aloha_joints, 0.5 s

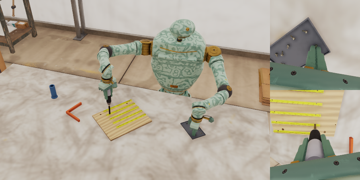R joints 120 55 -92 79 -127 124 -81, 594 -388 174, 0 0 -100, 89 -46 0, 30. L joints 85 21 -62 68 106 -124 -19, 646 171 15, 1 1 -100, 98 -20 0, 2. Torso joints 173. Base. Camera 1832 58 1240, -77 -17 -61, -22 98 0
[1.478, 0.375, -1.074, 1.190, 1.856, -2.162, -0.334, 0.02, 2.086, 0.954, -1.606, 1.377, -2.224, 2.157, -1.415, 0.28, 0.173, 0.000, 0.000, 0.000]

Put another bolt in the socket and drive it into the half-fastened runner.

[1.477, 0.375, -1.074, 1.189, 1.854, -2.160, -0.335, 0.00, 2.078, 0.958, -1.604, 1.381, -2.223, 2.149, -1.409, 0.19, 0.173, 0.000, 0.000, 0.000]
